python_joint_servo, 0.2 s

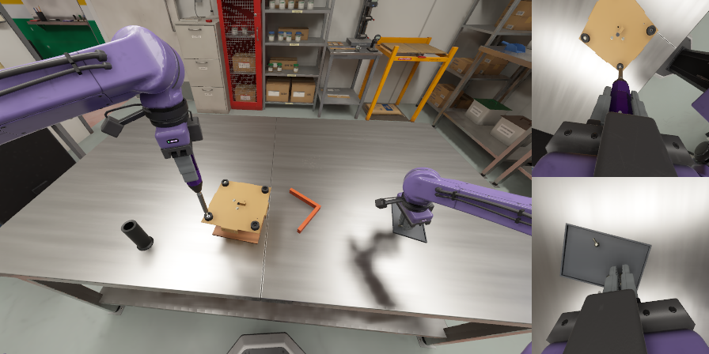R joints 144 70 16 107 -71 -87 145, 451 -485 19, 0 -31 -95, -100 1 -1, 9. L joints 136 39 70 99 -15 -118 19, 455 151 290, 0 0 -100, -97 -25 0, 34. Torso joints 625. Base. Head -3 45. Camera 132 -4 583, 71 -3 -71, -5 -100 0
right.servo_j([2.515, 1.214, 0.280, 1.859, -1.238, -1.520, 2.539])
right.gripper.move(0.009)
left.servo_j([2.380, 0.684, 1.214, 1.725, -0.253, -2.057, 0.333])
left.gripper.move(0.034)
torso.move(0.625)
base.move(0.000, 0.000, 0.000)
head.move(-0.046, 0.786)

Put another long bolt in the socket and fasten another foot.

right.servo_j([2.514, 1.215, 0.279, 1.859, -1.239, -1.519, 2.539])
right.gripper.move(0.010)
left.servo_j([2.362, 0.686, 1.220, 1.727, -0.271, -2.050, 0.332])
left.gripper.move(0.024)
head.move(-0.049, 0.786)
